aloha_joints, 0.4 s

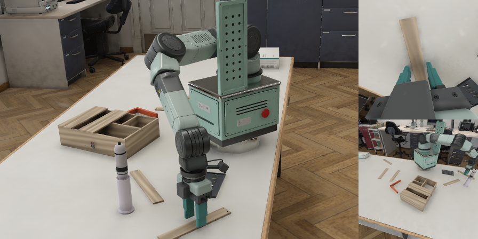R joints -102 82 54 76 -71 58 76, -376 406 26, 0 1 -100, 100 7 0, 44. Camera -1368 1002 772, 81 -46 -37, -51 -86 -5
[-1.781, 1.427, 0.940, 1.331, -1.242, 1.010, 1.333, 0.47]

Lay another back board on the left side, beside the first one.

[-1.781, 1.453, 0.951, 1.316, -1.270, 1.013, 1.336, 0.47]
